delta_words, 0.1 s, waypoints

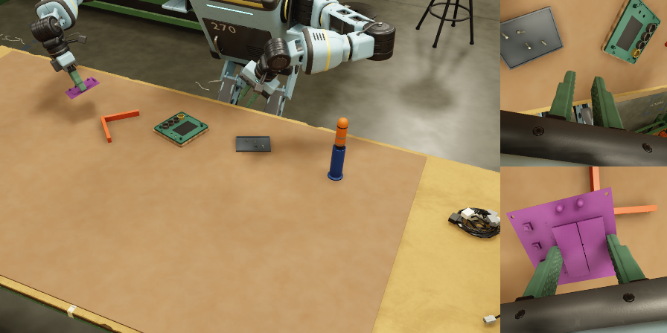R -553 1037 1668, 38 92 -11, 46 -29 -84, 53. L 1 997 1529, -43 88 19, -79 -47 39, 21. Base. Camera 1161, 1 64 77, 100 -2 0

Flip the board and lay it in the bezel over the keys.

R right 72 up 21 near 19 tipnear 6 ccw 1 tipright 12 close 13 L left 23 up 4 away 1 tipaway 9 ccw 6 tipleft 11
